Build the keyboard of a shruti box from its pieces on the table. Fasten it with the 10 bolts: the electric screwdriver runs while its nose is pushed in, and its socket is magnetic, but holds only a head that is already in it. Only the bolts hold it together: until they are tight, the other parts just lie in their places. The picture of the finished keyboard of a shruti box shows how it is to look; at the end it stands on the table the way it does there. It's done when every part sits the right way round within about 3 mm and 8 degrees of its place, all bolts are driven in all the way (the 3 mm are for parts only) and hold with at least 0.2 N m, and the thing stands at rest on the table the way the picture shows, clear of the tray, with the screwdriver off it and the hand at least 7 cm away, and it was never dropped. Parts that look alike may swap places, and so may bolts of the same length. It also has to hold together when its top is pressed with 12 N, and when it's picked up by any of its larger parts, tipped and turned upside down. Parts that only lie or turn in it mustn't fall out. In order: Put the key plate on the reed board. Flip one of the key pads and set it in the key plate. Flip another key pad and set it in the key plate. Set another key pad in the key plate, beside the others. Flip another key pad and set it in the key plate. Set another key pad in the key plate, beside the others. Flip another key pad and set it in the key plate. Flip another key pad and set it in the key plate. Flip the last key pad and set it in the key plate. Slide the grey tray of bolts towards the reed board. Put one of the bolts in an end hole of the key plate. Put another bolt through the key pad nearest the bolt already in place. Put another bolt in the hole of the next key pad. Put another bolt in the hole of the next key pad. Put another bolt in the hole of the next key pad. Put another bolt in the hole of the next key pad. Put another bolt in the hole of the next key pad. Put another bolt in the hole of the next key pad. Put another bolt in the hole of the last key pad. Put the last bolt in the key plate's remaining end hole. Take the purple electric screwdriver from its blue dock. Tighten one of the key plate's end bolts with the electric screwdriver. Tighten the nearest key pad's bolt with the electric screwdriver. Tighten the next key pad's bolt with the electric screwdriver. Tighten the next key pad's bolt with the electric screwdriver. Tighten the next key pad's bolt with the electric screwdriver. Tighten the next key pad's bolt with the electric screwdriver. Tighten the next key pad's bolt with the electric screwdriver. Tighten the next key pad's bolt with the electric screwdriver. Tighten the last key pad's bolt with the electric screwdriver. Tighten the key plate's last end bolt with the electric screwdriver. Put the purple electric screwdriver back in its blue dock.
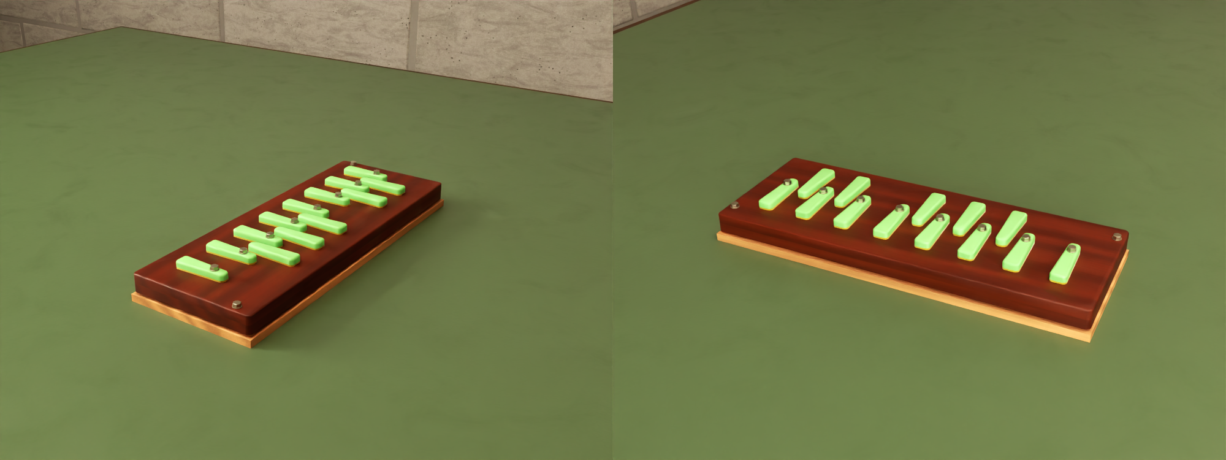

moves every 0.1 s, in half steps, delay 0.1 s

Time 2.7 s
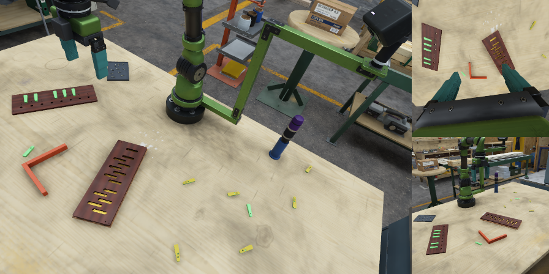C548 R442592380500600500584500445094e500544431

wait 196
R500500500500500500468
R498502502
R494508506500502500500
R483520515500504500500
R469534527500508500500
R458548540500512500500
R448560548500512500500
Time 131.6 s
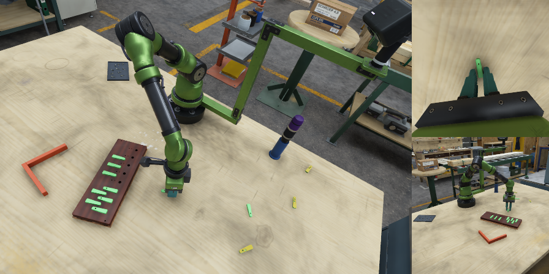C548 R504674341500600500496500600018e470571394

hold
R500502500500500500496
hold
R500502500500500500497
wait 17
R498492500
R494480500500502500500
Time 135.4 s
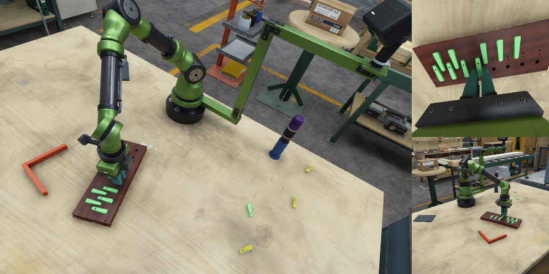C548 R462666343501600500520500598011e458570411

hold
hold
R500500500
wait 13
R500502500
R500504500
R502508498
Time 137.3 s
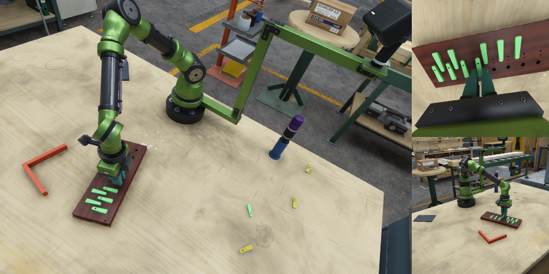C548 R462666343501600500520500598011e458570411

R502510498500498498500
R502510498
R502508500498498500500
R502506500
R500502500500500500500
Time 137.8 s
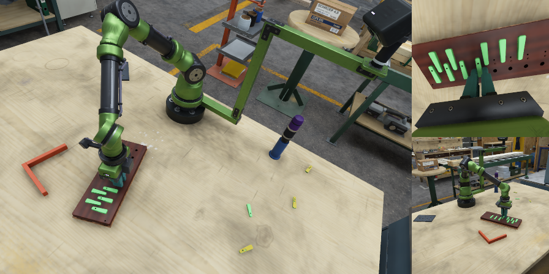C548 R462668343501600499519500598011e457571410

R500502500
hold
hold
R500502500
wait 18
R500502500500500500507
hold
hold
hold
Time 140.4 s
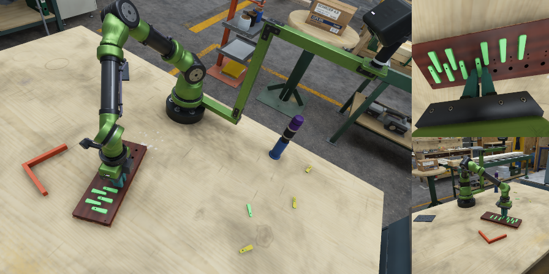C548 R462669343501600500519500598014e457571410

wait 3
R500500500
R504496498500498500500
R510488498500494500500
R528478497500488500511
R550472494500478500500
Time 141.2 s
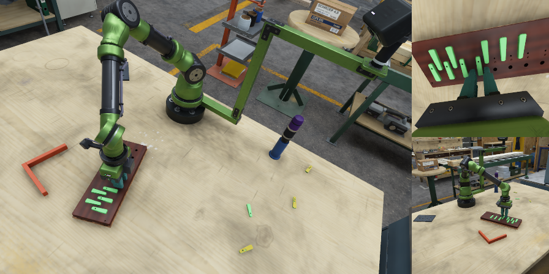C548 R463667343501600500517500599018e458571410

R570470493500466500500e518488493
R586474492500458500500
R594478492500454500500
R598482489500454500500
R598488487500454500500
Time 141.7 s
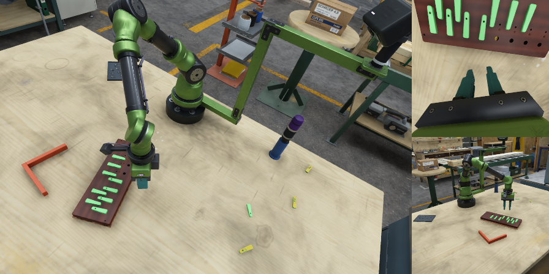C548 R486660340501600500480500598029e465566405

R596496488500452500500
R596500488500452500500e522512459
R598500487500452500500
R598500489500452500500
R598500487500452498500
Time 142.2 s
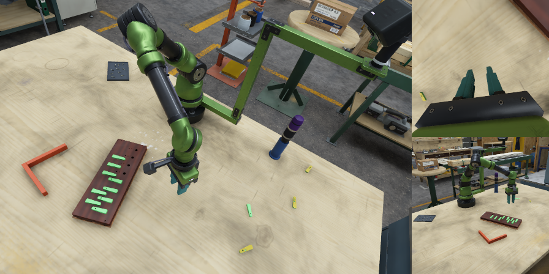C548 R510659337500600501442500582029e472568396

R598502487500452498500
R597502485498452500500
R598502487498452500500
R598504487500454500500e552528456
R596510488500454500500
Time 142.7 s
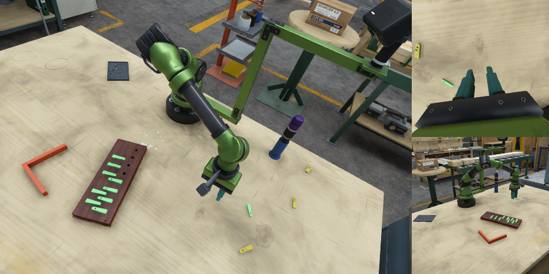C548 R538659334500600500412500547029e485573383

R594516488500452498500
R588520488498456498500
R580522490498462500500
R562520493500470500500
R538518494500480498500
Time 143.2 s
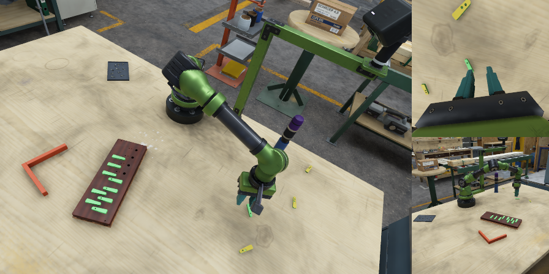C548 R564664331499600501400499503029e505583372

R518512497
R506506498498498500500
R502502500
hold
R500500500
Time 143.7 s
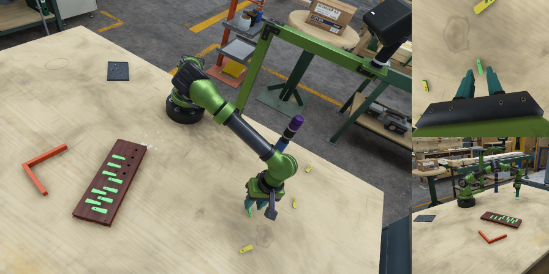C548 R568666330500600500400500497029e506584371

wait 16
R500500500500500500494
R500502500
R500504502
R500514506500498500500
R498522508500496500500
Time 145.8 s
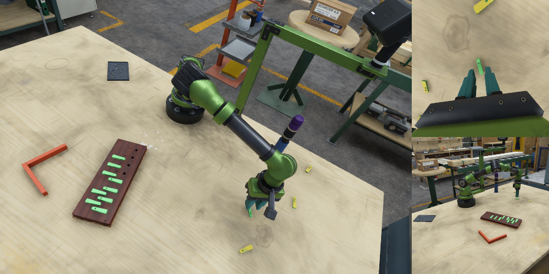C548 R568667330500600500400500497023e506584371

R498530508500494500500e494518490
R500532506
R502524504500498500500
R500516502
hold
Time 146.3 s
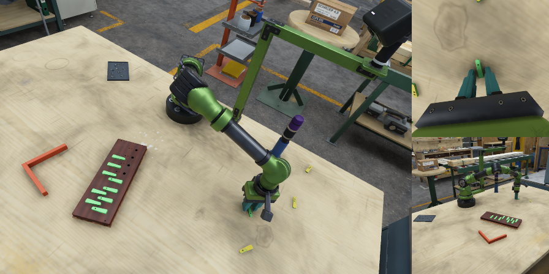C548 R568674332500600500400500493023e506588369

R500506500500500500477
hold
hold
hold
hold
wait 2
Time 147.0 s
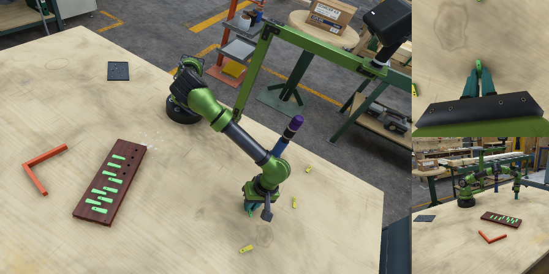C548 R568674332500600500400500493012e506588369

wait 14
R498504500
R496500502
R490492502500504500500
R480480503500510500500
R462466506500518500500
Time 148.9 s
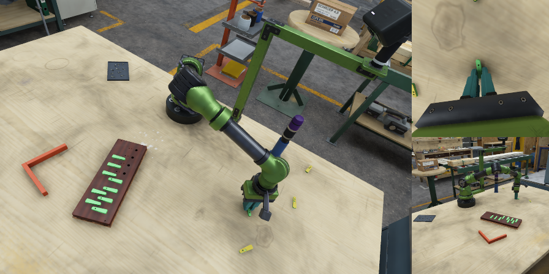C548 R567673332500600500400500495011e505588369

R440458511500530500500
R425456513502538500500
R415460516502544500500e434460541
R407468516502548500500
R403476517502548500500
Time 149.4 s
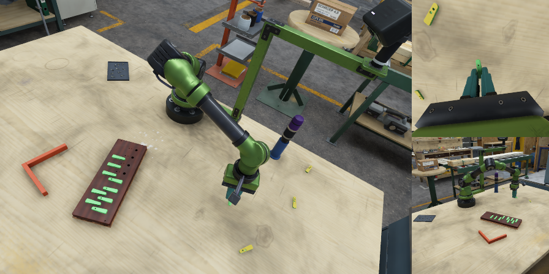C548 R547662336501600500404501529011e491577378

R403488518500550500500
R403496520500550502500e446476551
R403500518502550502500
R403500518502550500500
R401500519500550500500
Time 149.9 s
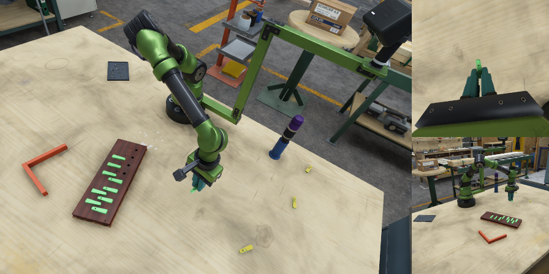C548 R520660341501600500428500570011e475569392

R399500519500550500500
R399500519502552500500
R399502519502552500500e470492549
R401502517500550502500
R401502517500550502500
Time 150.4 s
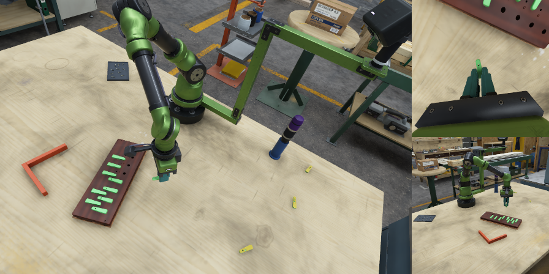C548 R492660346501600500470500595011e466565407

R401506517500550500500
R405510516500548500500e475508531
R417516516500542500500
R433520513500534500500
R458520508500520502500
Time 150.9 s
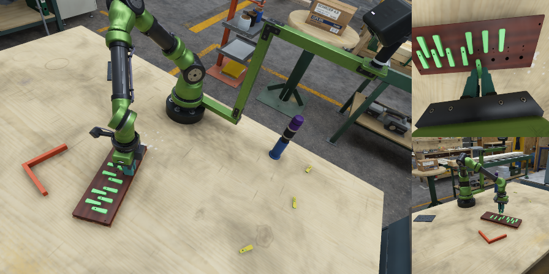C548 R467663350501600499514500599011e459565417

R480516505500510502500
R494510500
hold
R500502500
hold
hold
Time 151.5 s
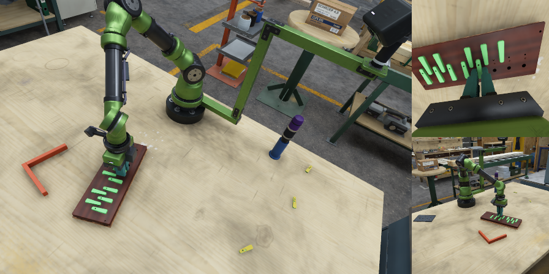C548 R463666351501600499521500598011e458567417

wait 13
R502504500
R502508500500498498500
R500510500500496498500
R500508500
R500506500
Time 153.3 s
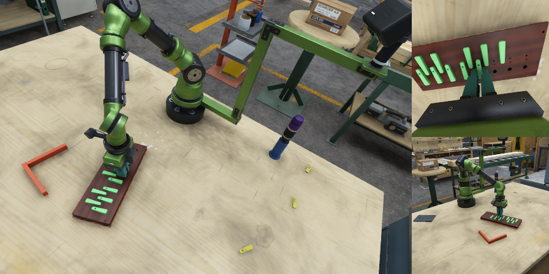C548 R463668351502600499519500598011e457568417

R500504500
R500504500
hold
R500502500
hold
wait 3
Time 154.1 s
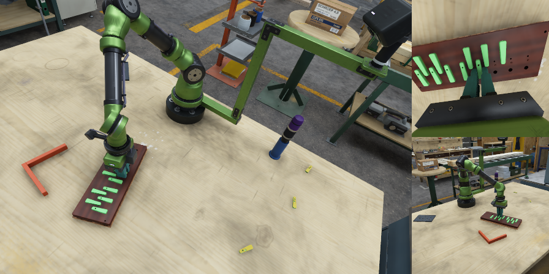C548 R463669351501600500519500598011e457568416

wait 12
R500502498500498500515
R500502498500498500508
hold
R500502500
hold
hold
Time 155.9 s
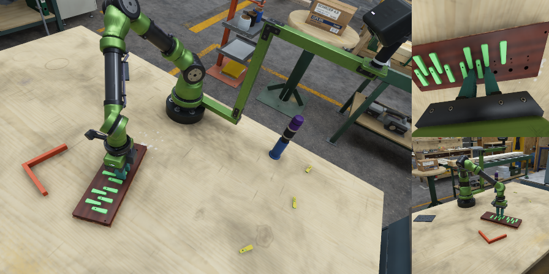C548 R463669351501600500518500598019e457568416

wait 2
R502496498500504500500
R510488496500508500500
R526480489500518500511
R549474478500534500500
R569472469500548500500
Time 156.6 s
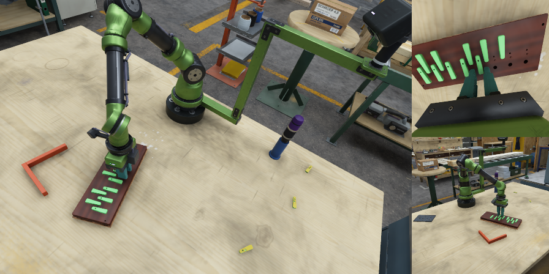C548 R467666349501600500529500596019e461566414

R584474462500558500500e538486464
R592478458500564500500
R594482454500566500500
R594488454500568500500
R594494454500568500500
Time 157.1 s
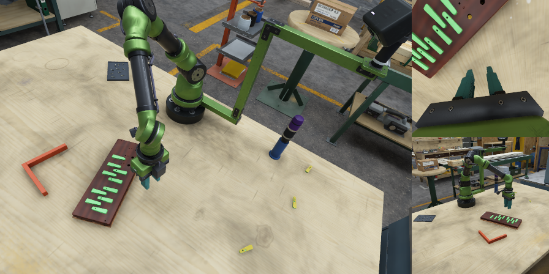C548 R489660339500600499572500569030e470563404

R592498454500568500500
R592500454500568500500e548516448
R592502452498568500500
R592504452498570500500
R596504454500570498500
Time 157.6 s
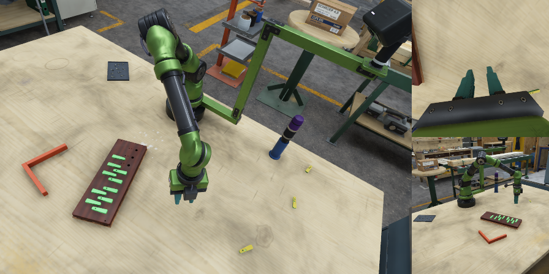C548 R515659326499600499599501511030e485566389

R598502453500568498500
R596500456500568500500
R594502458500568500500e568540461
R594506458498566500500
R592510456498566500500
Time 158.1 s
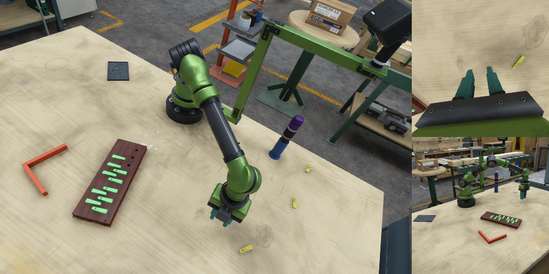C548 R544660313499600500582501443030e509578375

R590514456498566498500
R584520460498560498500
R569522467500550500500
R545522478500534500500
R525518487498518498500
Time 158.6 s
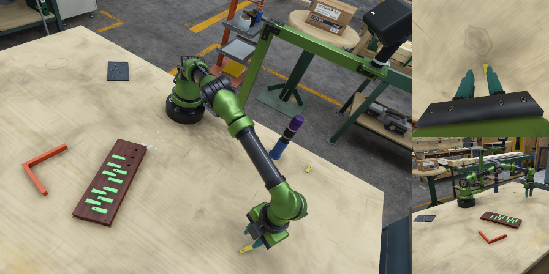C548 R566665302499600501540501408030e529596369

R510510492
R502504496500502500500
hold
hold
hold
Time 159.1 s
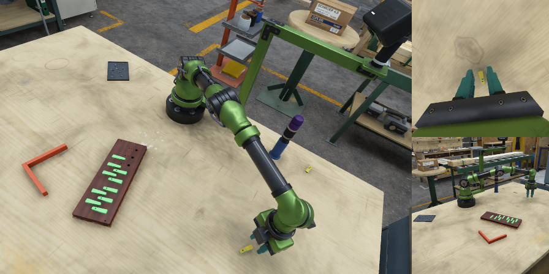C548 R568667301499600500535500406030e531598368

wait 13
R500500500500500500496
R500502500
R498504500
R498510500
R498518500500498500500
R500528502
R498530502
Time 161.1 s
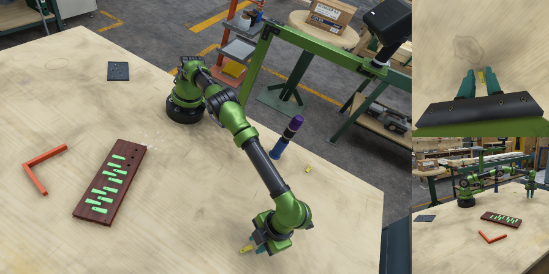C548 R567670301499600500536500407026e530599368

R498524502
R498516500498498500503
R500508500
R500502500500500500500
hold
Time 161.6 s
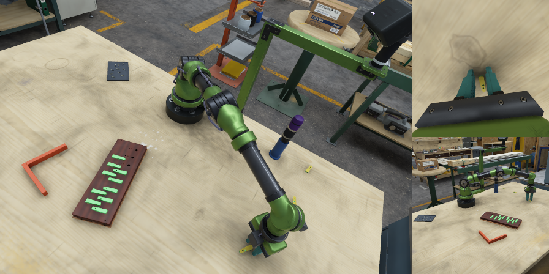C548 R567674301499600500537500407026e530600367

R500502500500500500497
hold
hold
hold
R500502500500500500496
